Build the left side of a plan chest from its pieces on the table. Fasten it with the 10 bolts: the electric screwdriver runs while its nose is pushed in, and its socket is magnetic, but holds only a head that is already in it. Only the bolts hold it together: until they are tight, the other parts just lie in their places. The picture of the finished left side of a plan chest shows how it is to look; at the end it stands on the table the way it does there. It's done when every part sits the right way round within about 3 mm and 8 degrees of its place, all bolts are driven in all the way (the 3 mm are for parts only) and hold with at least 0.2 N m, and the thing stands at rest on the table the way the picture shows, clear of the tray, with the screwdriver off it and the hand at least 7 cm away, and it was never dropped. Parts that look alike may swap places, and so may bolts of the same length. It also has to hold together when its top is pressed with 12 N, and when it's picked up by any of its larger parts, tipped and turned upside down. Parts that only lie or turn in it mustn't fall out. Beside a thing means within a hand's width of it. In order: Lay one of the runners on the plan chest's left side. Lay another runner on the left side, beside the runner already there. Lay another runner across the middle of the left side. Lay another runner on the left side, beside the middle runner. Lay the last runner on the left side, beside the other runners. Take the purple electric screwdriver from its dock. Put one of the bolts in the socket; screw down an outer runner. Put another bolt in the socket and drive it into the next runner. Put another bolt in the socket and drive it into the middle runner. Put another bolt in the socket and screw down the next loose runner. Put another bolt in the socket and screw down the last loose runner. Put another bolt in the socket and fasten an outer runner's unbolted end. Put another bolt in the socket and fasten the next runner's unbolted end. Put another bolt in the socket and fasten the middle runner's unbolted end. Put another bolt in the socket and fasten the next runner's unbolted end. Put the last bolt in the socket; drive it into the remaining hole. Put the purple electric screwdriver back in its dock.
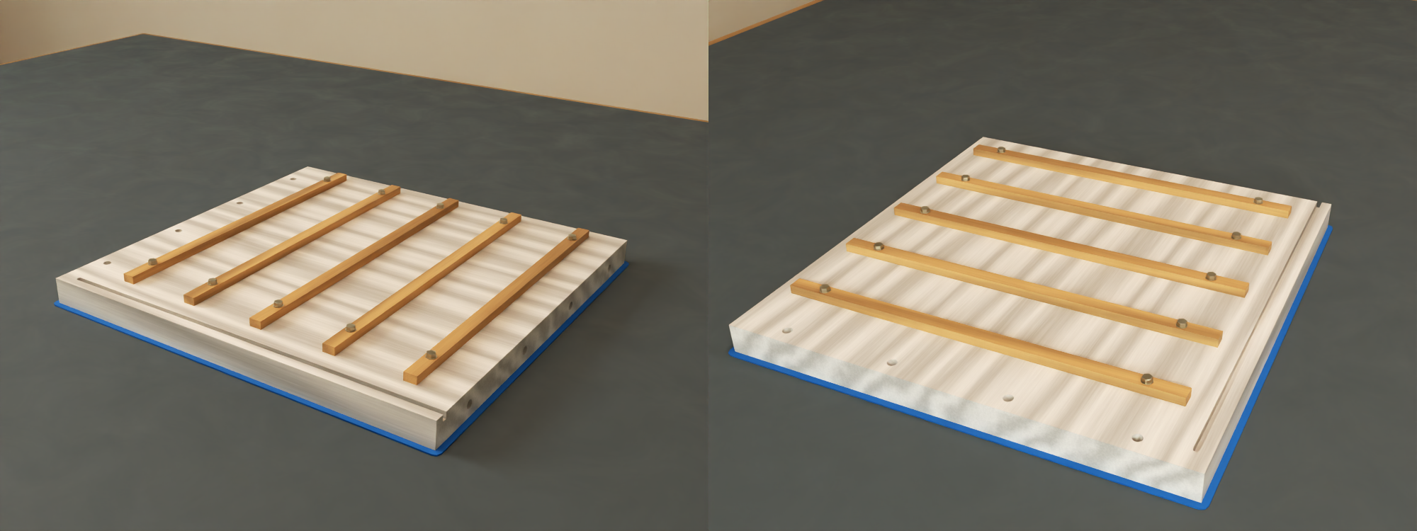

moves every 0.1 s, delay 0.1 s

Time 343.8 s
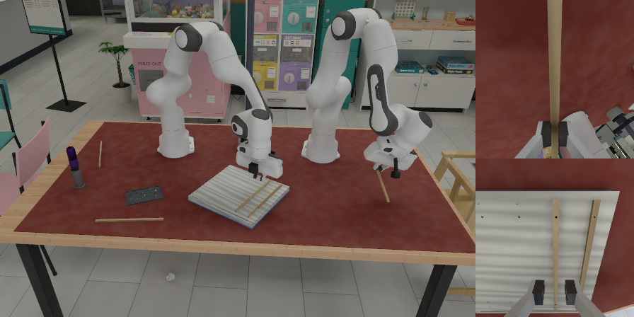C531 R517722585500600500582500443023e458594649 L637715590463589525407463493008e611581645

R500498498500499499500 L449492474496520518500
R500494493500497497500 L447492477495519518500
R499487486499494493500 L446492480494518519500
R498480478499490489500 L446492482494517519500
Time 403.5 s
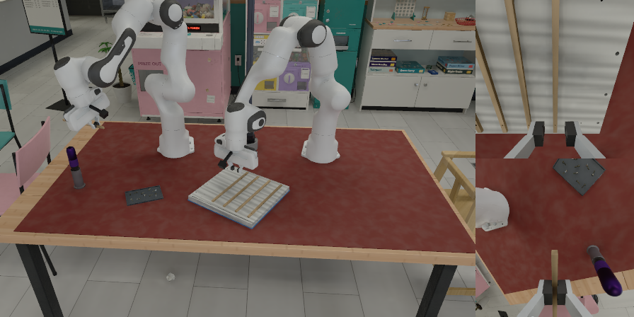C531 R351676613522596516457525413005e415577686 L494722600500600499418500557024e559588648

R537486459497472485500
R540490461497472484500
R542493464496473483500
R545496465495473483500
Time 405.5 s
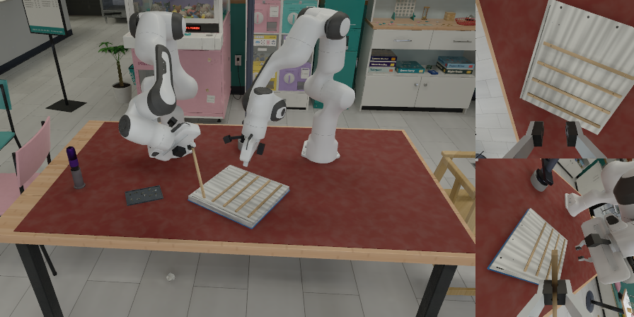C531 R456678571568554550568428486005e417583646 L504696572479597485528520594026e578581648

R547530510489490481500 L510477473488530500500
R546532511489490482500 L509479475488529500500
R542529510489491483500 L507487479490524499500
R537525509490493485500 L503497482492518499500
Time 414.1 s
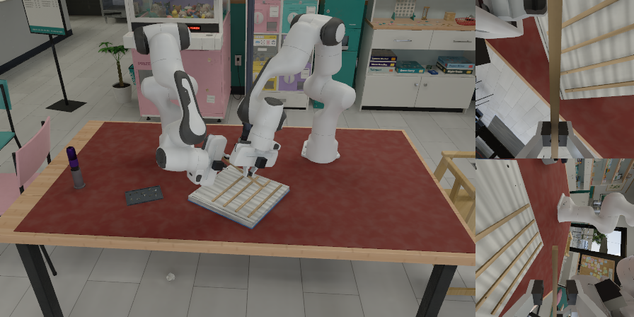C531 R484696577577538552531407522026e423592631 L504698554469593480574537556008e572585640

R489486490495519494500 L498482504514496507500
R492485492494523491500 L497480505516496507500
R493485494495525488500 L497480504516496507500
R494485495496524486500 L498485503513497505500
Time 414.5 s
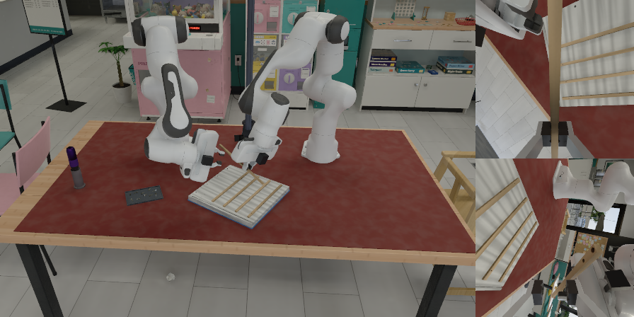C531 R480690573592531525527406521026e421586639 L503690555461592496567532567008e576583641

R496488495497521485500 L500492501507498503500
R497490496498516487500
R498493497499511490500
R499495498499506494500
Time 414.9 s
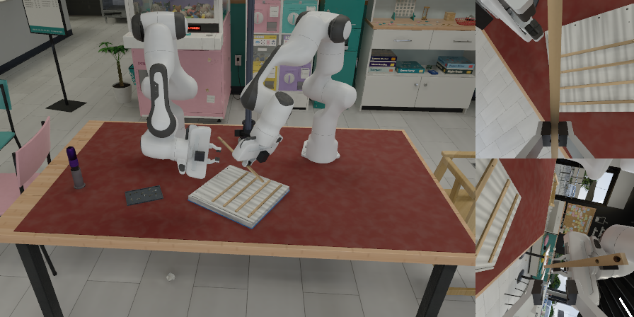C531 R478685571599513497513403519026e419583645 L503687556457590503564528571008e577583641

R500499500500503497500
R500500500
hold
hold
hold
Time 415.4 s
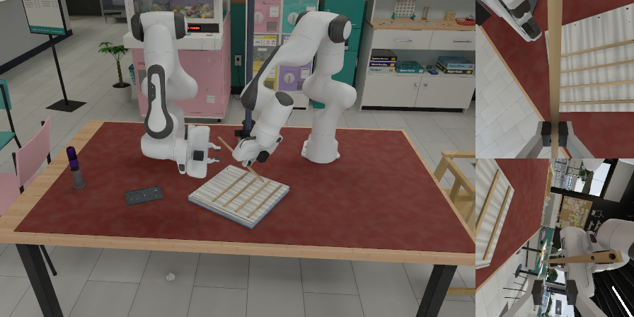C531 R478684571599509493510402518026e419583646 L503687556457590503564528571008e577583641

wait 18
R498500500 L499501501
R493499501 L498503505502497499500
R485497501500500501500 L495507510504492497500
R476493500500501503500 L492513517506485495500
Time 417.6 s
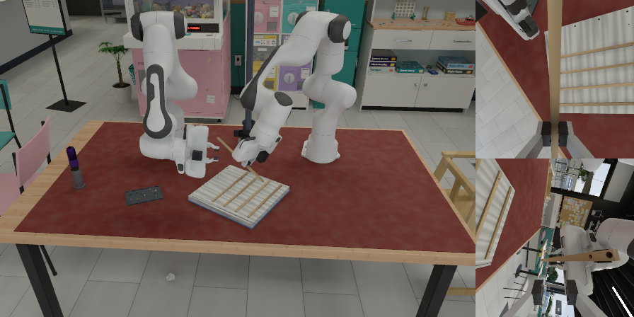C531 R476684571599509493510402518026e418583646 L502688557458591503562526574008e577583641

R468488500499502506500 L489518524508479494500
R462480499498504509500 L487523531509474492500
R458475498498506513500 L485525534509471491500
R456471497497508516500 L485526537509469491500
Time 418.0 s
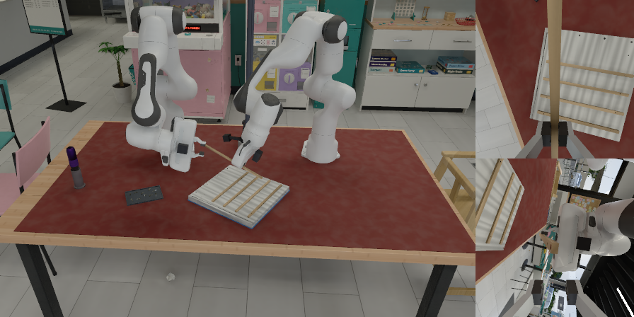C531 R462677571597519488521404519026e417580655 L498697568467594502535510593008e574583643

R455471498497509517500 L486525536508468491500
R453475498497510518500 L486525535507468491500
R450480498496511518540 L486526535507469492500
R447485499495512519540 L486526536506468492500
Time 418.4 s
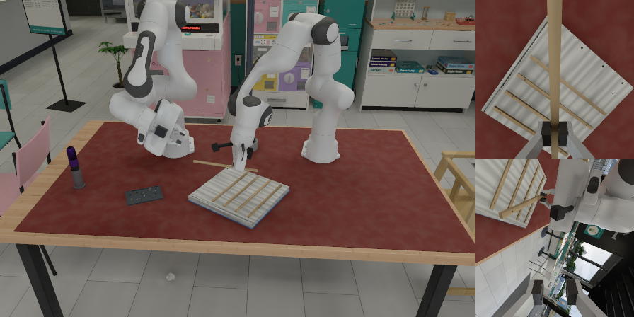C531 R442666570587542473547414518026e418577677 L492708584480598500488497599008e568585644

R444489501494513519540 L487525535505467492500e477508511
R442492502494513519538 L487525535503467492500
R442495504493514519500 L487525533502469492500
R442497506493514518500 L488526529501473493500
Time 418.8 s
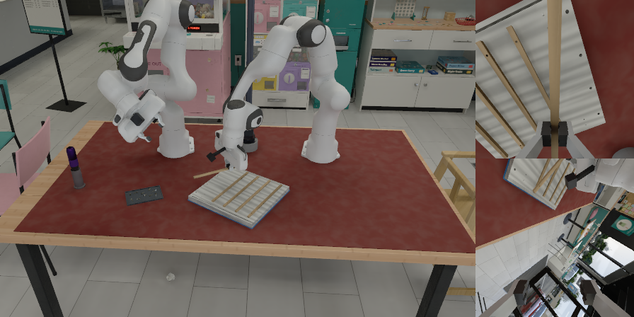C531 R418662571566559454571431514065e422578692 L486719599491600500441495581008e559588649

R443498508492515517500 L490525524501477494500
R443500509491515517500 L494524517501484496500
R443501510491515517500 L495522510500491498500
R443502511490515516500 L498519504500496500500
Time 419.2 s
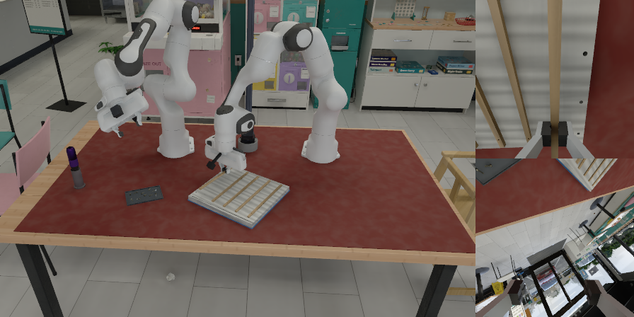C531 R394661575539566435588452504069e427581700 L482729608500600499420500560008e549594653

R443501511489515516500 L499514501
R443502512488515516500 L500507499
R444504514488515515500 L500502500500500500500
R445507518488514514500e498496485
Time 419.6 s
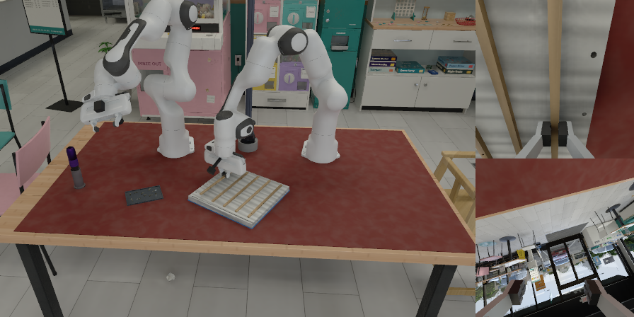C531 R370662580509558419596473491069e426581701 L482734608499600499418500558008e544598652

R446509519487514514500 L500500500500499500500
R447512519486513513500e496494475
R450515519486512512500 L500500500
R453521520486512511500 L500500500500500499500
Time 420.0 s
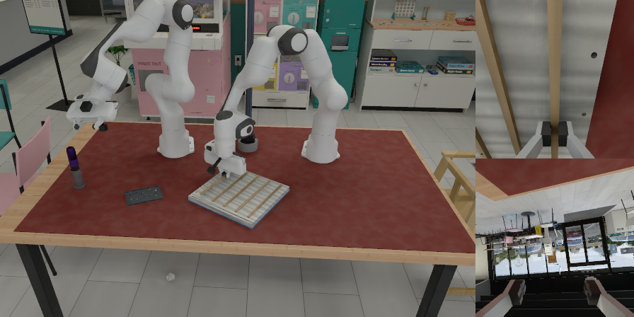C531 R347666588482541410596489476069e424579694 L482734608499600499418500557008e544598652

R456526520485511511500
R460530519486509510500 L500500500
R466530518488507508500
R476528513491505506500
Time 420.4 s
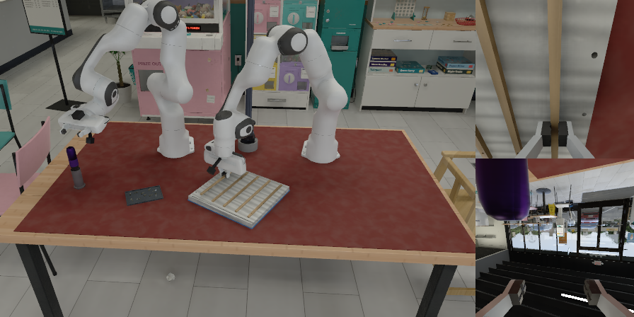C531 R329677595464518408593498463069e413577681 L482734608500600499418501557008e544598652

R486526508493504504500
R494521504
R498516502
R500507500499500500500
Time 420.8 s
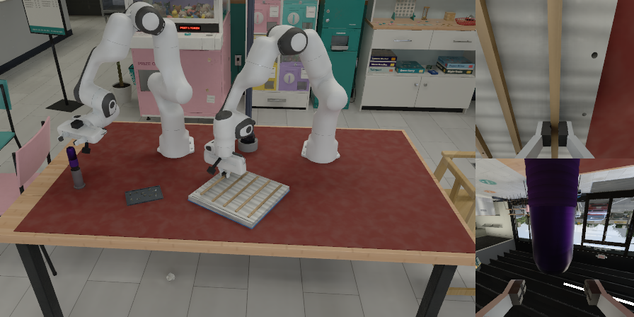C531 R323687599459509409591500459069e400579669 L482734608500600499418501557008e544598652

hold
hold
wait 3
R500501500
hold
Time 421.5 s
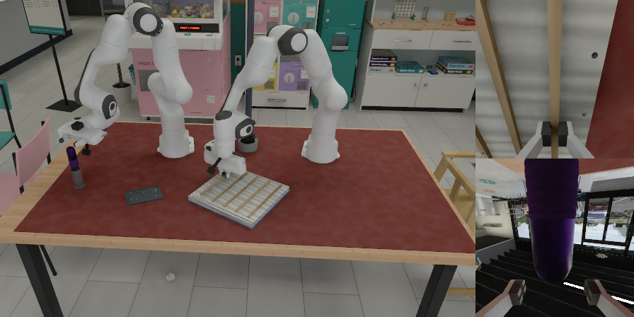C531 R323688599459509409591500459069e398580668 L482734608500600499418501557008e544598652

R500500500
hold
hold
L500502500
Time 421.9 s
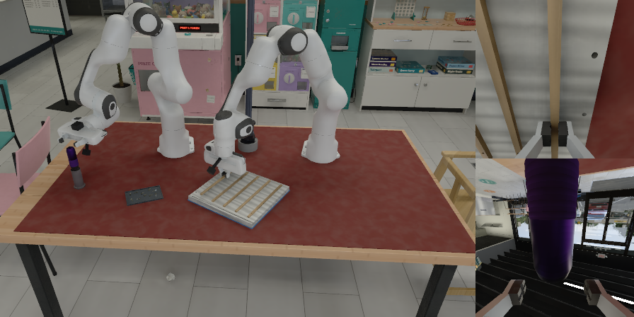C531 R323688599459509409591499459069e398580668 L482734608500600499418501557008e544598652

L501505500
L501506500
L501505499
L500503500
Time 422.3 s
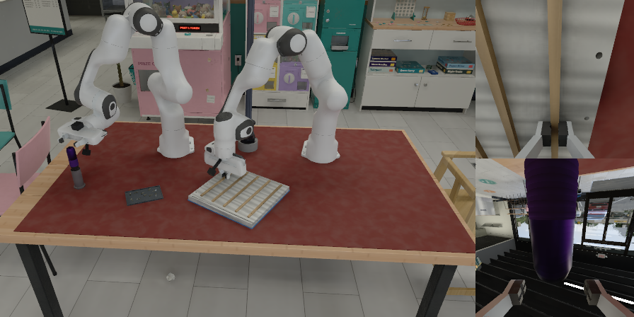C531 R323688599459509409591499459069e398580668 L482736608500600499418501557008e543598652

hold
L499502501
hold
L498502501
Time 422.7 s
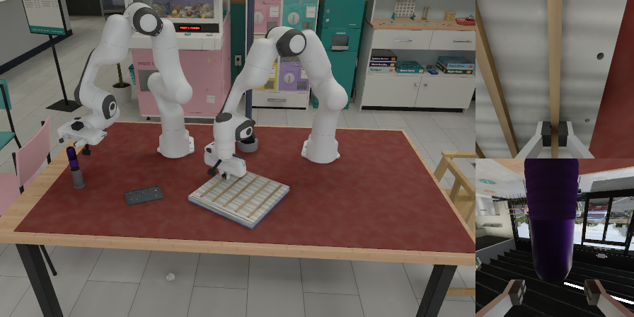C531 R323688599459509409591499459069e398580668 L482737608500600499418501557008e543599651

hold
L499501501
L499500501
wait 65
L499500500500500500516
hold
hold
hold
hold
hold
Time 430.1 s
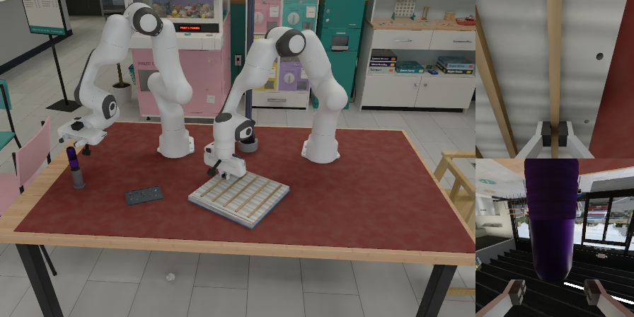C531 R323688599459509409591499459069e398580667 L482737608500600499418501557008e543599652

hold
hold
R500502500 L500499500
R500508500 L500496500
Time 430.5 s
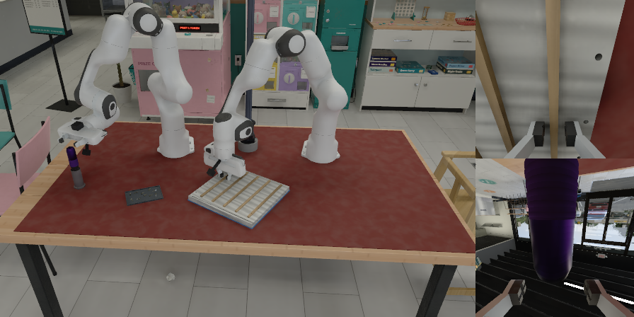C531 R323688599459509409591499459069e398580667 L481737608500600499418501557024e542599652

R499516500 L500491500
R499524500 L500485500
R500531500 L500481500
R500533500 L500478500
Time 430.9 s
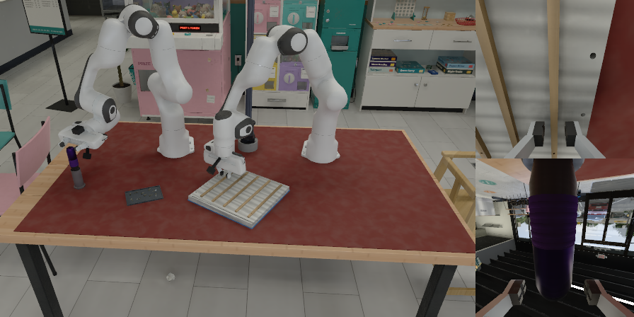C531 R323694599459509409591500459069e393582662 L481733608500600499418501557024e545597652

R500532500 L501480500
R500527500 L500485500
R501522500 L500491500501500500500
R500514500 L500496500
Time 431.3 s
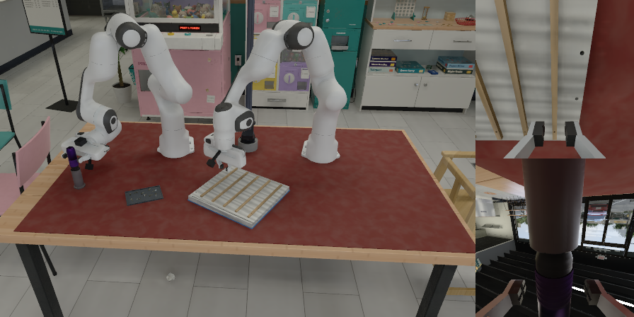C531 R323708599459509409591500459069e382589652 L482725608500600499418501557024e550593654

R500507500
R500502500
hold
R500500501500500500460
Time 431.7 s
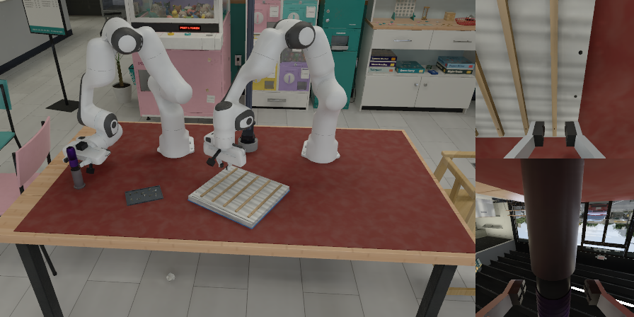C531 R323712598459509409591500459069e379592649 L482724608500600500418500557024e551592654

R500500500500500500460
R500500500500500500460
R500500500500500500460
R500500500500500500460
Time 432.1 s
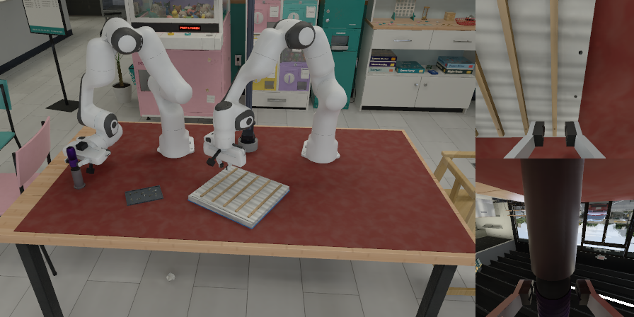C531 R323712599459509409591500459042e379592649 L482724608500600500418500557024e551592654

R501500500500500500464
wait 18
R501499500
R500496500
R500489500
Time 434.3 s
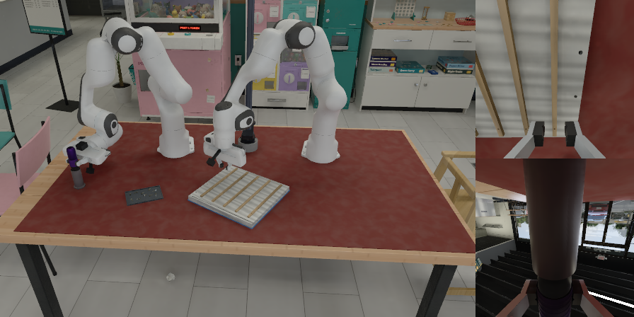C531 R323712599459508409591500459035e379592649 L482724608500600500418500557024e551592654

R500481500
R500474500
R499468500
R499465499
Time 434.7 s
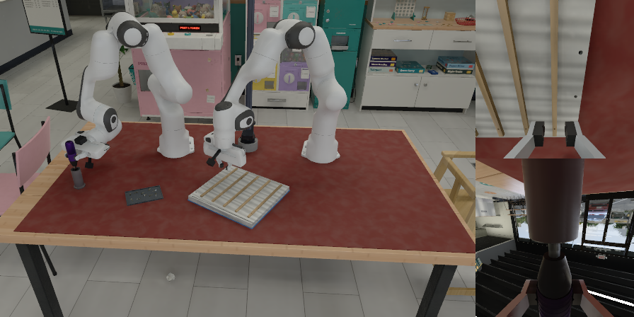C531 R323703599459508409591500459035e384588654 L482724608500600500418500557024e551592654

R500465499
R503468498501499500500
R508473496503498500500
R516479492505496500500
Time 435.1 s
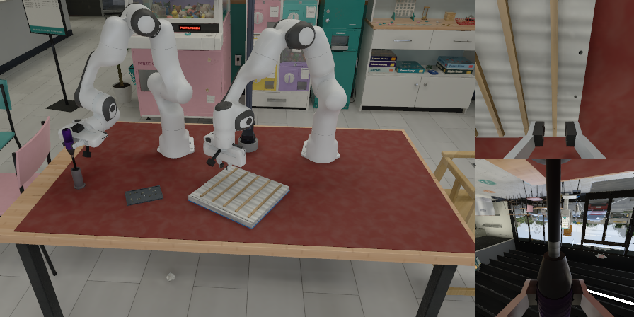C531 R324689598460509409592500460035e396581665 L482724608500600500418500557024e551592654

R528487487508494500500
R538495483511491499500
R545501480512489499500
R550503480512487499500
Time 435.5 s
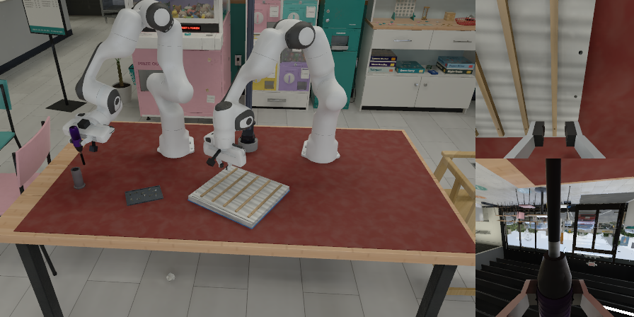C531 R337685592470522407595504470035e407578675 L482724608500600500418500557024e551592654

R553504480512486499500
R552503481511485499500
R552504482510485499500
R553504483509484499500
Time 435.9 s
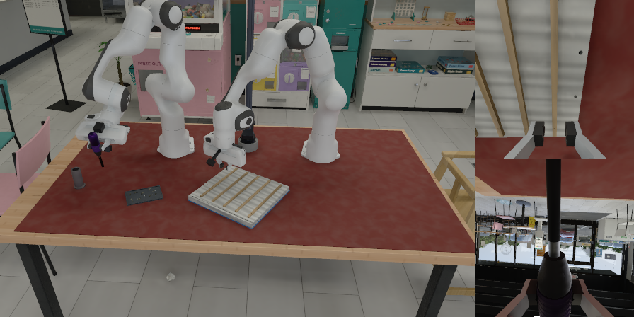C531 R359687584489537408599506491035e415577679 L482724608500600500418500557024e551592654

R554503483508484499500
R553502484506484498500
R553502486505483498500
R554503487504483498500
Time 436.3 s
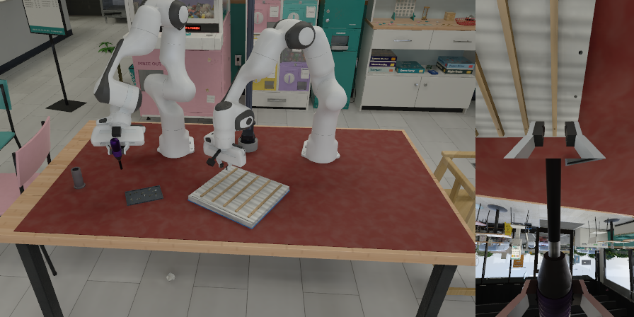C531 R382688577511547412599503514035e418577681 L482724608500600500418500557024e551592654

R554503487503483498500
R554504488502483497500
R554504488501483496500
R555503489500483496500 L500498498500501500500
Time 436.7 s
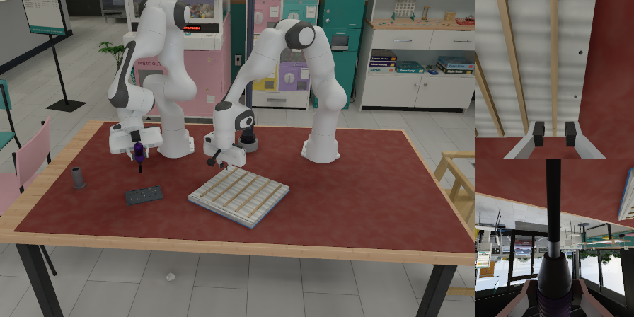C531 R405690572534550420592499538035e419577679 L482724608500600500418500557024e551592654

R555501489499483495500 L501493494500505500500
R554501490498483495500 L501486489500510500500
R554502491496484494500 L500477482500516500500
R554504493495484494500 L499469476500521500538
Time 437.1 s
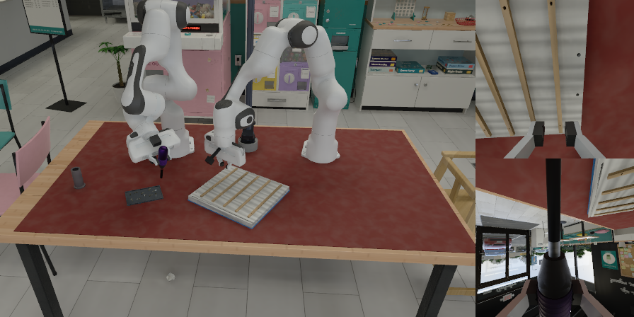C531 R428691567556546431580494560035e419577673 L482720605500600500424500565024e553591653

R554504494495485494500 L500462470500526500500
R554503496494485493500 L501458468500529500500
R554503498493485492500 L501455466500530500500
R554503499492486491500 L501455466500530500500
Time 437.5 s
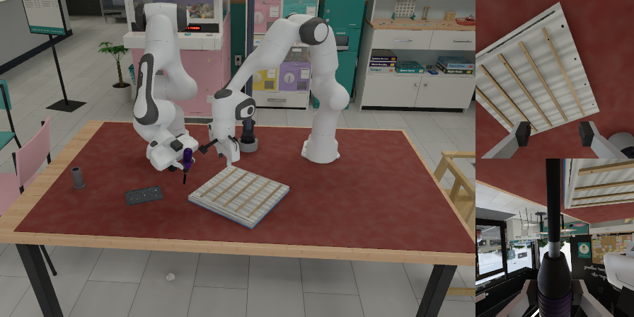C531 R452693565574534442564493577035e419578663 L482704592499600500456500590062e561587650

R554502498491487490500 L501456466500531500500
R551501499491488490500 L501456466500530500500
R546501499492490491500 L501457466500530500500
R538502499493493493500 L500460467500528500500
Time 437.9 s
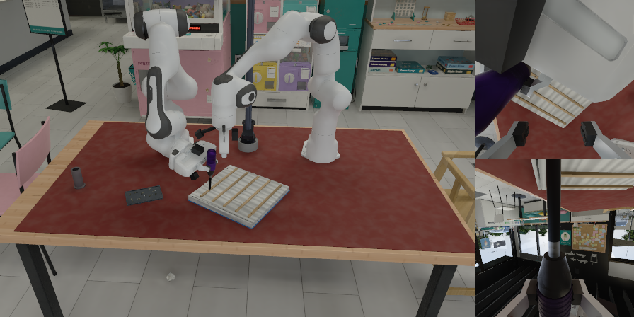C531 R474694565587517454547496588035e420582649 L482684578499600500502500600062e567585647

R527502500495495495500 L498467471499525500500e496503496
R522506506496494500500 L492472475498521502500
R515503504 L492485483498515501500
L500506491499508499500
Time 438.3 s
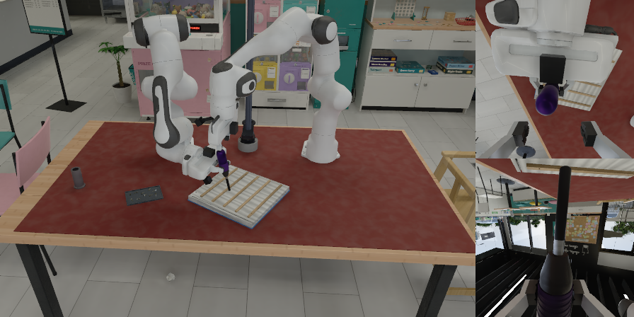C531 R485695565591508459541498591037e422586640 L482672566499600501535500594062e567585645

R498499499 L499510497499504500500
L500508499
hold
hold
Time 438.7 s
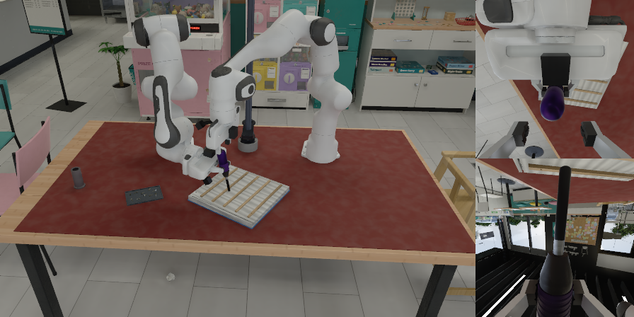C531 R485695564591509459541499591037e422586641 L482675565500600500541500591062e565587644

L500500500
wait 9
L500505500500500499500
L500511500501500496500
L500519500501500493500
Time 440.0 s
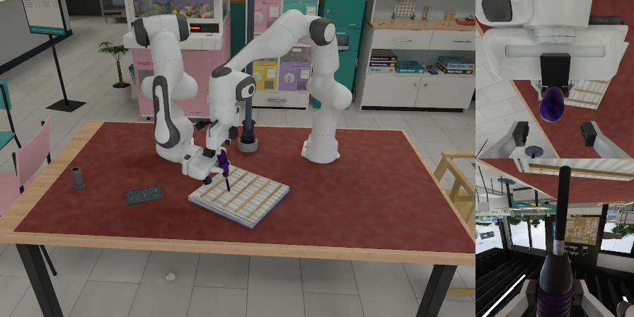C531 R485695564591509459541499591037e422586641 L482676565500600500540500592062e564587644

L499525499501500492500
L499524500501500493500
L500518500
L500509500500500499500
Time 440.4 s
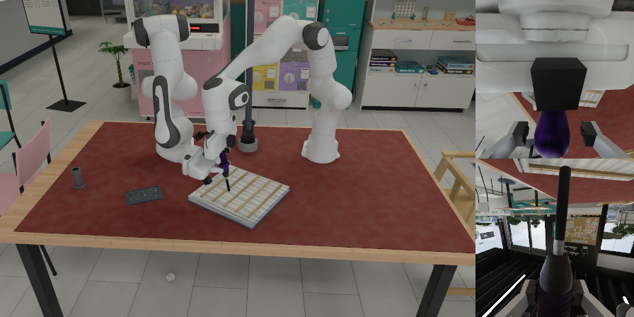C531 R485695564591509459541499591037e422586641 L482686565511599502540494591062e558591641

L501505501
L500503500
hold
hold
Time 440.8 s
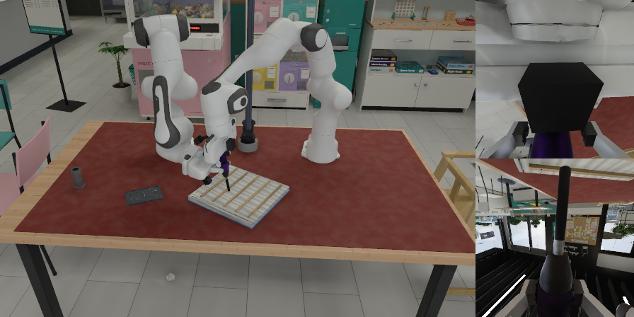C531 R485695564591509459541499591037e422586641 L482688565512599502540494591062e557592641

L500501500500500500460
L500501500500500500460
L500501500500500500460
L500501500500500500460
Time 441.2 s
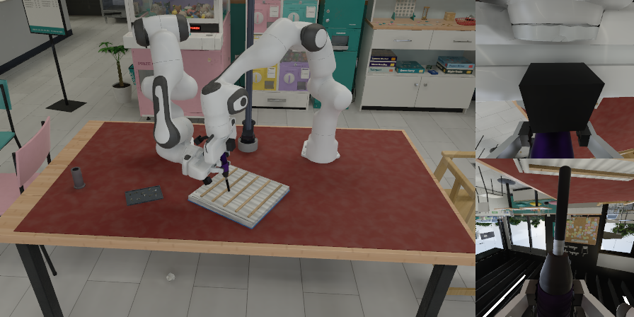C531 R485695564591509459541499591037e422586640 L482688565512599502540494591043e557592641

L500501501500500500490
L501501501500500500490
L501501500501500499490
hold
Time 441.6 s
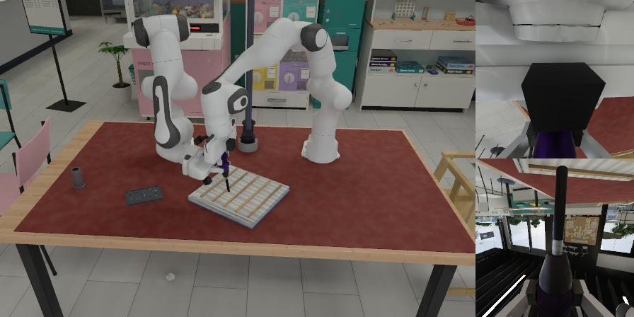C531 R485695564591509459541499591036e422586640 L482688565511599501540494592036e557592641

hold
L500501501500500500500
R500499500
hold
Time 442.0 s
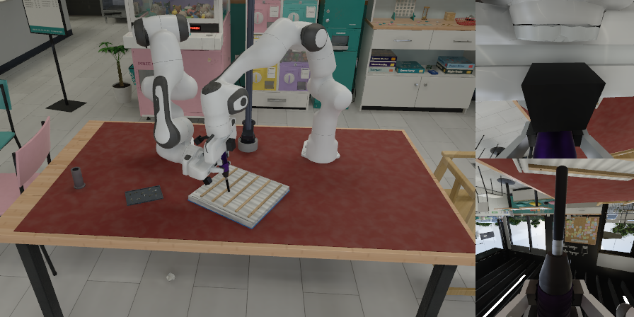C531 R485695564591509459541499591036e422586640 L482688565512599501540494591036e557592641

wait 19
R500499500500500500533
hold
hold
L500501500
hold
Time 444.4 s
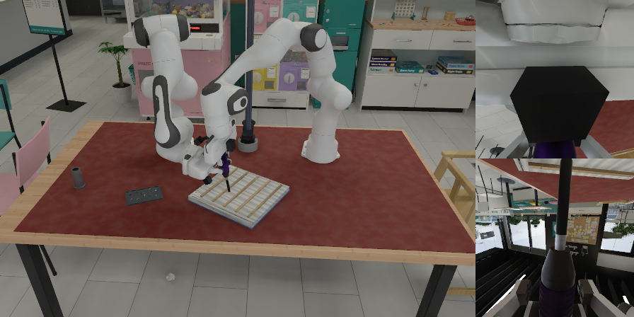C531 R485694564591508459541499591062e422586641 L482689565512599502540493591035e557592641

R500501500
R499501501
R495501502
R489500504
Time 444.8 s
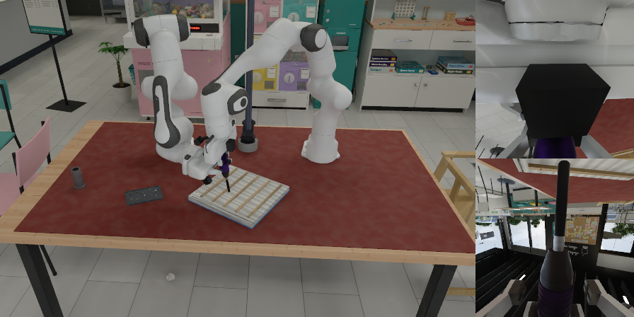C531 R484695564591509459541499591069e422586641 L482689565512599502540494591035e557592641

R482499507
R476498510
R470499511501500501500
R466501510503500503500
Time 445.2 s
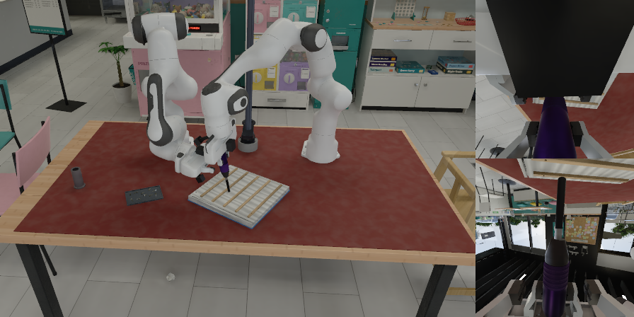C531 R476694568591509459541499591069e420584643 L482689565512599502540494591035e557592641

R462505508506500506500
R459510506510500511500
R454516504514501517500
R450521502517502520460
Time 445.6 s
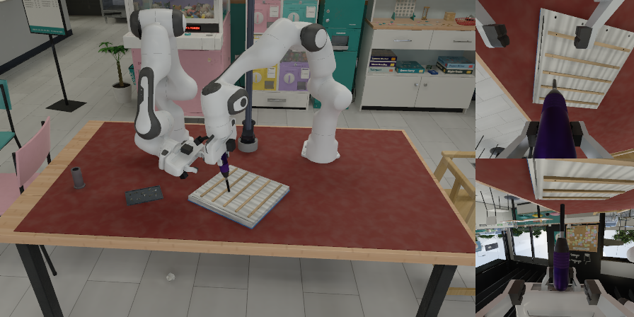C531 R459697571589524460542494591069e417582650 L482689565512599502540494591035e557592641

R448524501518503522460
R446525500519504524460
R446524500518505525460
R445524500518507525470
